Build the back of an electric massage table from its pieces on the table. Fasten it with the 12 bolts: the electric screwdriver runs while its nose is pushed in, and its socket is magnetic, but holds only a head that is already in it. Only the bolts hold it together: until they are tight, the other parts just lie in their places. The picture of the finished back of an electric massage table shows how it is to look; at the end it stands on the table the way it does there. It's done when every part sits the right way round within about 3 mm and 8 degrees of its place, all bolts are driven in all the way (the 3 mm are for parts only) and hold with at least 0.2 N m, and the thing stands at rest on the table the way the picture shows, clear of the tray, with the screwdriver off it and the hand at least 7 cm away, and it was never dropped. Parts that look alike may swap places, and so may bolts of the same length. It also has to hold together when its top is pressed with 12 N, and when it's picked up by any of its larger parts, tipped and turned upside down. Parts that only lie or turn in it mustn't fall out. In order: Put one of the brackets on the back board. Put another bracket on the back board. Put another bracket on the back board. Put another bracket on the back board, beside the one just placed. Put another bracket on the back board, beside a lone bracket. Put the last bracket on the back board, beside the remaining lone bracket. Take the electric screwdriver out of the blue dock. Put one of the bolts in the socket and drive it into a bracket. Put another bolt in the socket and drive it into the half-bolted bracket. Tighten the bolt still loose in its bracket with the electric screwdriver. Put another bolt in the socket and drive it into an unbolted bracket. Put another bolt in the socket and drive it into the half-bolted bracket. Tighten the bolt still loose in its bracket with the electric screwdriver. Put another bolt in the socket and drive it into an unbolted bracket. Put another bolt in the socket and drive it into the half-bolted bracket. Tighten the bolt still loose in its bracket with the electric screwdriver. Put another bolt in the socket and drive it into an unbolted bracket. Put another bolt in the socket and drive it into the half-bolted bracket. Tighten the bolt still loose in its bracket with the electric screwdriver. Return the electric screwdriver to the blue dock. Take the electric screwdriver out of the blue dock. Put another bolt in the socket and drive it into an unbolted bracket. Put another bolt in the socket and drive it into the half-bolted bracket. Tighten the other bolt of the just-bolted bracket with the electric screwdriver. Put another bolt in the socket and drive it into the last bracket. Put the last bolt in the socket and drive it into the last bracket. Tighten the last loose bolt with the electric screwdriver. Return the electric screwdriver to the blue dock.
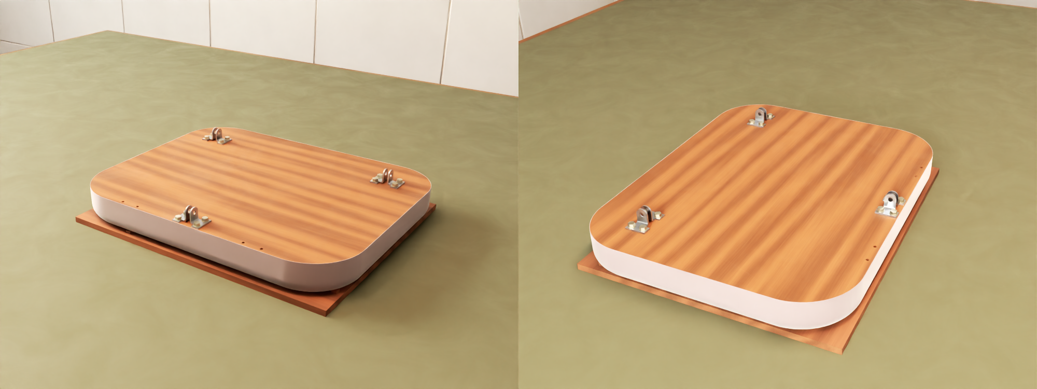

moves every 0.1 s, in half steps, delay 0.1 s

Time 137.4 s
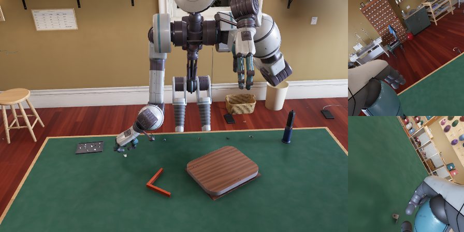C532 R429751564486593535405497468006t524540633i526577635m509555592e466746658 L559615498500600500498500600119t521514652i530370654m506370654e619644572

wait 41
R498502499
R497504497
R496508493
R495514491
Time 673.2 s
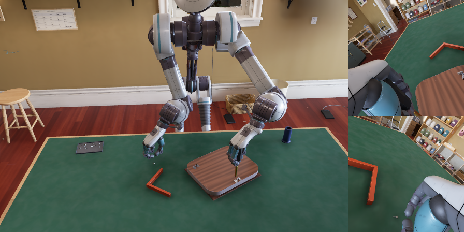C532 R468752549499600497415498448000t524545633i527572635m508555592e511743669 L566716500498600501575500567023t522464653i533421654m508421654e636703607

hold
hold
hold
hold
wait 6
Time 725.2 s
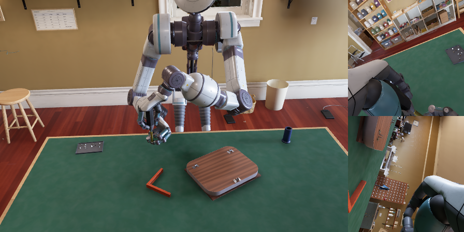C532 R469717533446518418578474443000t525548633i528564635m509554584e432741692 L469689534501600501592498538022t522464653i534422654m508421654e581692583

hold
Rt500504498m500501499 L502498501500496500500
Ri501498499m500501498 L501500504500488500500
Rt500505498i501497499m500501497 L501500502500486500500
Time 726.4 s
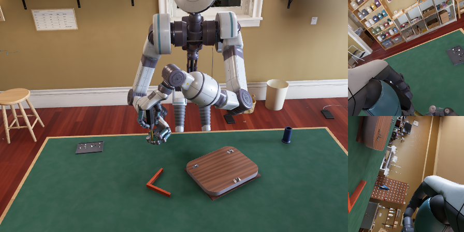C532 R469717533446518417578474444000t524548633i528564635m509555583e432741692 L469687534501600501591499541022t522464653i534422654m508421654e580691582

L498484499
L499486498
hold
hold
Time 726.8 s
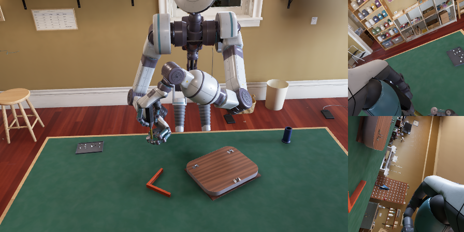C532 R469717533446518418578474443000t524548633i528564635m509555583e432741692 L469684534501600501591499541022t522464653i534422654m508421654e580690581

L500496500
hold
hold
Le486516508
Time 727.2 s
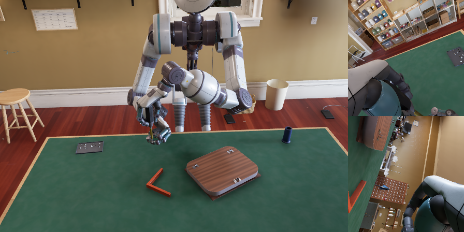C532 R469717533446518418578474443000t524548633i528564635m509555583e432741692 L469684534501600501591499541022t522464653i534422654m508421654e580689581

hold
hold
hold
hold
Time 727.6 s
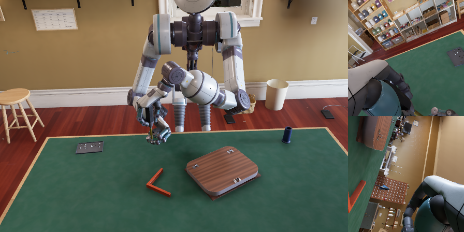C532 R469717533446518417578474443000t524548633i528564635m509555583e432741692 L469684533501600501591499541022t522464653i534422654m508421654e578691582

hold
hold
hold
hold
hold
L500498500
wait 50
Lt503472491
hold
hold
hold
hold
hold
hold
hold
hold
hold
hold
L501500502
L501504502500498500500
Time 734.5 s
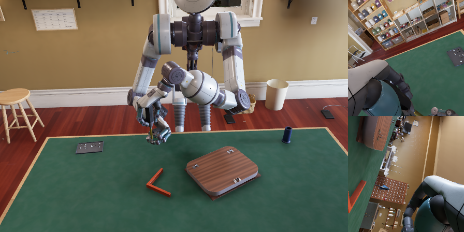C532 R469717533446518418578474443000t524548633i528564635m509555583e432741692 L469684533501600501591499541022t522464653i534422654m508420654e578691582

L501508502
Rt500504498 L501514502500496500500
L501516502
L501514502t502473491
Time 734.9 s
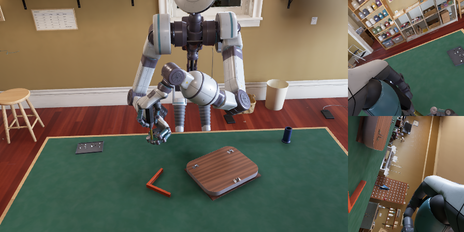C532 R469717533446518417578474443000t524549633i528564635m509555583e432741692 L469687534501600501590498543022t522464653i534422654m508420654e578693583

L501506502500498500500
L500504500
L500504500
hold
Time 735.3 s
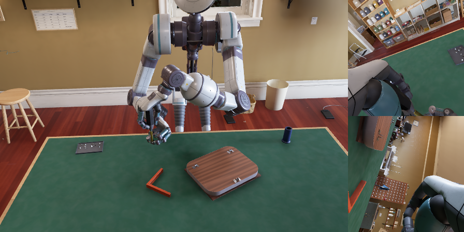C532 R469717533446518417578474443000t524549633i528564635m509555583e432741692 L469689534501600501590498544022t522464653i534422654m508420654e578694584

hold
L500498500500494500500
L502498501500488500500
L501500502500484500500
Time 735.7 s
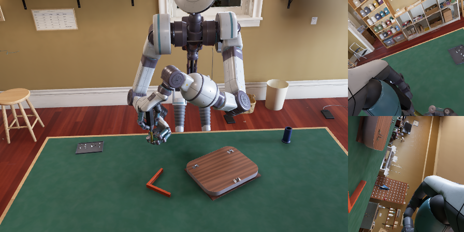C532 R469717533446518417578474443000t524549633i528564635m509555583e432741692 L469689534501600501589498545022t522464653i534422654m508420654e578694584

L501500502
Rt501504498 L499498502500500500500
L498498501500512500500
L498498499500520500500
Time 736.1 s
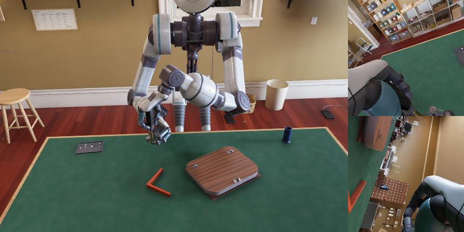C532 R469717533446518417578474444000t524549633i528564635m509555583e432741692 L469689534501600501587499550022t522464653i534422654m508420654e578695584

L499500498500522500500
L501500498500520500500
L502498499500514500500
L502498499501502502500
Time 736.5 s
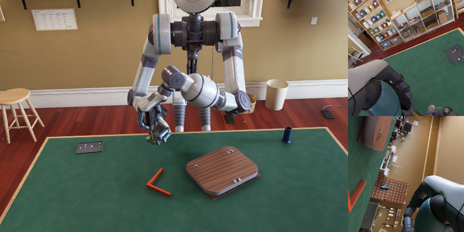C532 R469717533446518418578474443000t524549633i528564635m509555583e432741692 L469690534501600501593498538022t522464653i534422654m508420654e579694584

Rt501505497i501497498m500500498 L502498501501492502500
L501500502500486500500
Rm500500497 L499498502500488500500
L499498502500492500500
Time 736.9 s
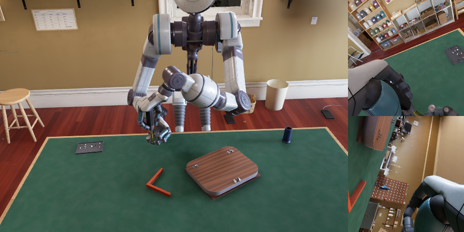C532 R469717533446518417578474443000t524549633i528564635m509555581e432741692 L469689534501600501592499540022t522464653i534422654m508420654e579694584

Ri500497499 L500496500
Rt501504498i500498500m500500501 L500494500
Rm500500502 L500490500
Ri500498499m500500503 L500486500
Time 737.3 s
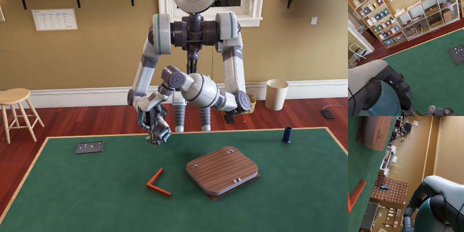C532 R469717533446518417578474444000t524549633i528564635m509555579e432741692 L469689534501600501590499544022t522464653i534422654m508420654e579694584

L499482498
Rt500502500i500499499m500500502 L498480499
Rt500503499i500498498 L498482499
Rm500500499 L499484498
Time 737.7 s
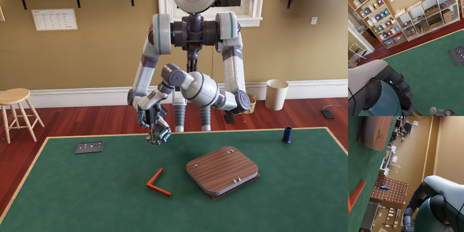C532 R469717533446518417578474443000t524550632i528564635m509555583e432741692 L469686534501600501590499543022t522464653i534422654m508420654e578692583

Rt501503499i501497498 L499490498
Rt501503499i501496498m500500497
hold
hold
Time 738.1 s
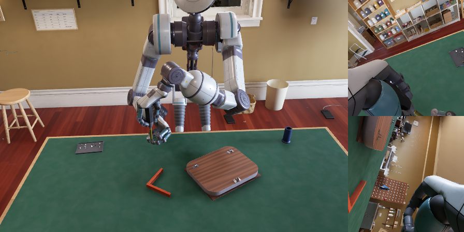C532 R469717533446518418578474443000t524551632i528564635m509555581e432741692 L469685533501600501590499543022t522464653i534422654m508420654e577692582

Rt500503499i500497498
Le491508507
hold
hold
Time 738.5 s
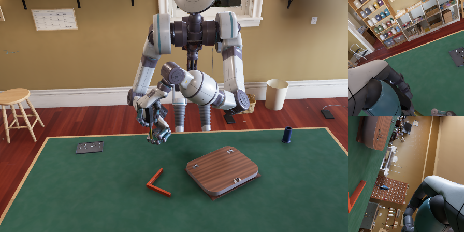C532 R469717533446518417578474443000t524551632i528564635m509555580e432741692 L469685533501600501590499543022t522464653i534422654m508420654e577692583

hold
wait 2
Lm500514494
hold
hold
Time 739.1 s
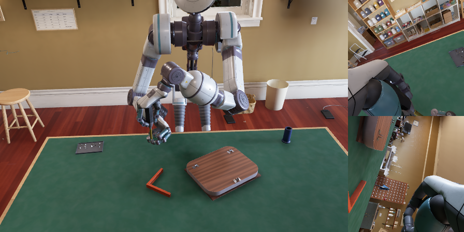C532 R469717533446518418578474443000t524551632i528564635m509555580e432741692 L469685533501600501590499543022t522464653i534422654m509420654e576693583

hold
hold
hold
hold
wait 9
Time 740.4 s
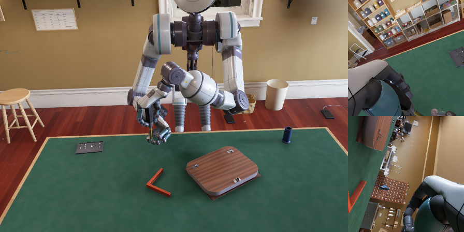C532 R469717533446518418578474443000t524551632i528564635m509555580e432741692 L469685533501600501590499543022t522464653i534422654m509420654e576693583

hold
hold
hold
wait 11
Lt503473491
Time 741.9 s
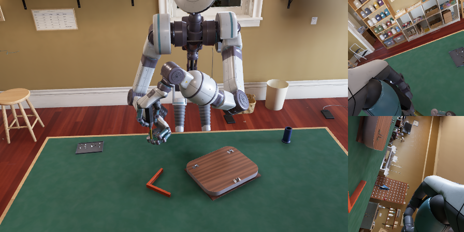C532 R469717533446518418578474443000t524551632i528564635m509555580e432741692 L469685533501600501590499543022t522464653i534422654m509420654e576693583

hold
hold
hold
hold
hold
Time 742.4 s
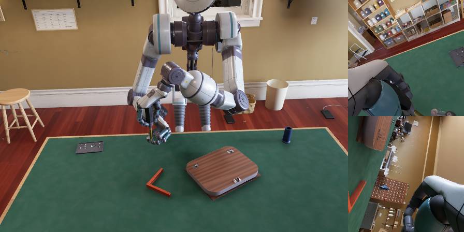C532 R469717533446518418578474443000t524551632i528564635m509555580e432741692 L469685533501600501590499543022t522464653i534422654m509420654e576693583

hold
hold
hold
hold
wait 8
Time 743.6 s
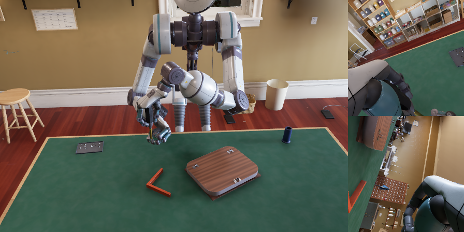C532 R469717533446518418578474443000t524551632i528564635m509555580e432741692 L469685533501600501590499543022t522464653i534422654m509420654e576693583

hold
hold
Lt502473491
hold
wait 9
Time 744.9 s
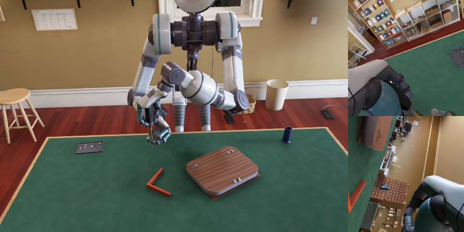C532 R469717533446518418578474443000t524551632i528564635m509555580e432741692 L469685533501600501590499543022t522464653i534422654m509420654e576693583

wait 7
Li498511496
hold
Lm499514494
hold
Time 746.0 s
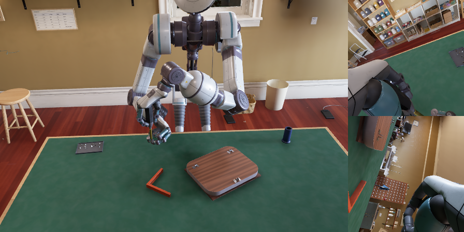C532 R469717533446518418578474443000t524551632i528564635m509555580e432741692 L469685533501600501590499543022t522464653i535422654m509420654e576693583

hold
hold
hold
hold
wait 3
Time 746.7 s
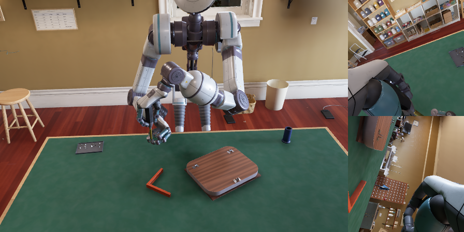C532 R469717533446518418578474443000t524551632i528564635m509555580e432741692 L469685533501600501590499543022t522464653i535422654m509420654e576693583

hold
hold
hold
hold
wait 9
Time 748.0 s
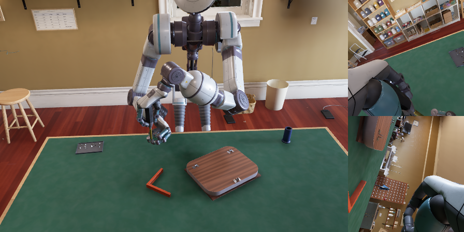C532 R469717533446518418578474443000t524551632i528564635m509555580e432741692 L469685533501600501590499543022t522464653i535422654m509420654e576693583

hold
hold
hold
hold
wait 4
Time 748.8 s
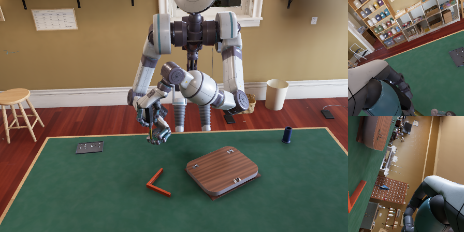C532 R469717533446518418578474443000t524551632i528564635m509555580e432741692 L469685533501600501590499543022t522464653i535422654m509420654e576693583

hold
hold
hold
hold
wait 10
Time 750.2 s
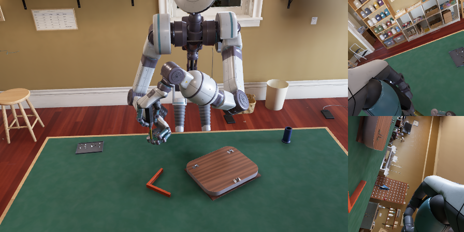C532 R469717533446518418578474443000t524551632i528564635m509555580e432741692 L469685533501600501590499543022t522464653i535422654m509420654e576693583

hold
hold
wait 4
Li497511497
hold
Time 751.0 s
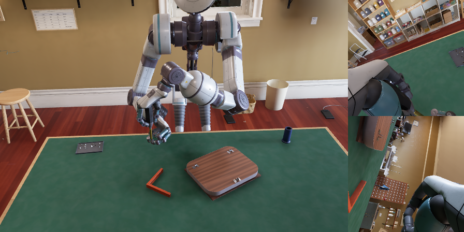C532 R469717533446518418578474443000t524551632i528564635m509555580e432741692 L469685533501600501590499543022t522464653i535422654m509420654e576693583

hold
Li498512496
Lt501473491
hold
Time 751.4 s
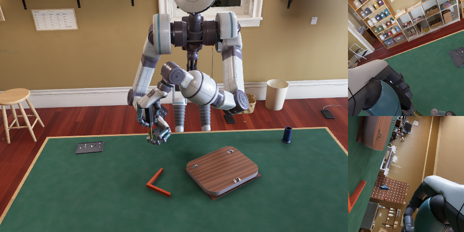C532 R469717533446518418578474443000t524551632i528564635m509555580e432741692 L469685533501600501590499543022t522464653i534422654m508420654e576693583

hold
hold
hold
hold
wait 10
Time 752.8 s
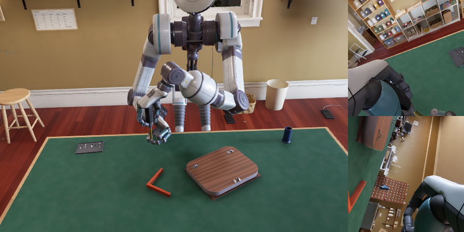C532 R469717533446518418578474443000t524551632i528564635m509555580e432741692 L469685533501600501590499543022t522464653i534422654m508420654e576693583

hold
hold
hold
hold
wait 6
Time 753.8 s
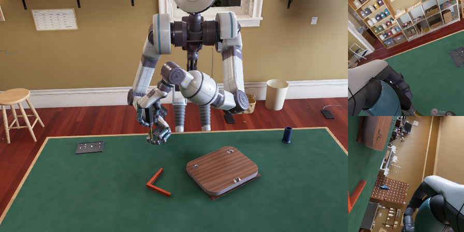C532 R469717533446518418578474443000t524551632i528564635m509555580e432741692 L469685533501600501590499543022t522464653i534422654m508420654e576693583

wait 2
R503500503t501502499i501498499m500500501 L502492499e507492494
R507500511t500498500i500502500m500499503 L504482499e519474485
R507498519502500499500t500493500i499508500m500499509 L510466497e536452473
R500496529505502495500t500491501i498510500m500499510 L525452493500498500500e551436465
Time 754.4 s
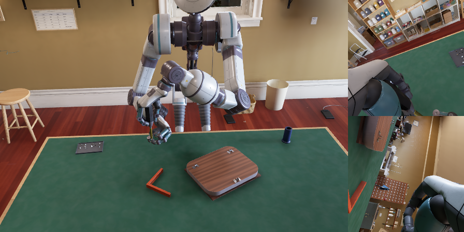C532 R470717535446518418578474443000t524549632i528567635m509554584e432741694 L469682533501600501590499543022t522464653i534422654m508420654e580688580

R485496537509504489500m500501508 L543446484500496500500e556442470
R465498541517508485500m500500504 L564448476500494500500e572440476
R442498539521510480500m500500502 L579458470500494500500e581450486
R419506537526514472500 L594476464500494500500
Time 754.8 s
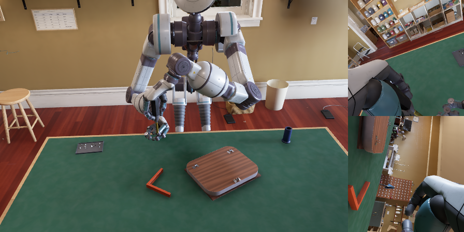C532 R465717542445529421574473438002t524542633i527574635m509554592e429739697 L479673530501600500589499546022t522464653i534422654m508420654e589679576

R406516536527516470500 L602502462
R401516533526520468500 L602516464501496502500
R401518533526522468500 L602526464500494500500
R402518535525522468500 L600534464502494499500e562530529
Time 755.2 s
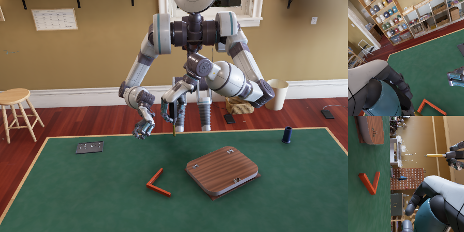C532 R446721550447554435560470426002t524542633i527574635m509554592e417732702 L499673522500600500587500549022t522464653i534422654m508420654e605677578

R400522538523522469500 L598536463502494499500
R398526536521524469500 L594542464
R397526534521526469500 L592542464499496498500
R399528534519528470500e492486523 L594548466499494498500
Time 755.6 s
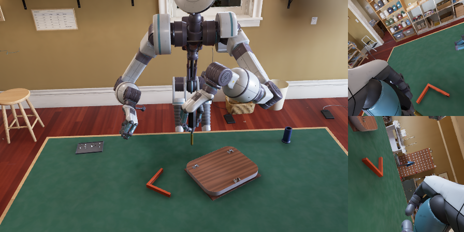C532 R423727559454577455538472412002t524542633i527574635m509554592e407725710 L521683514501600501585499552022t522464653i534422654m508420654e621683585

R401526531517528471500 L594550466499494498500
R401528533515528471500 L592550466499494498500
R401528533515528471500 L590552465
R403532533512530470500 L588554465500494500500
